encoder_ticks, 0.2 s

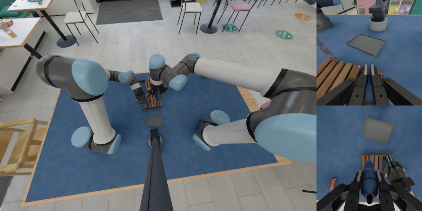R joints 40 -8 117 109 90 38, 286 -52 215, 0 0 -100, -5 100 0, 30. L joints 19 26 114 89 56 19, 298 54 42, -79 -33 -52, -34 94 -8, 5. Camera -99 -8 842, 43 -6 -90, -13 -99 0
2508,1957,3381,3290,3072,2476,30,2261,2344,3350,3063,2680,2264,5

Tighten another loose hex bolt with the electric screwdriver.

2509,1958,3384,3294,3073,2477,0,2262,2345,3356,3080,2681,2265,8
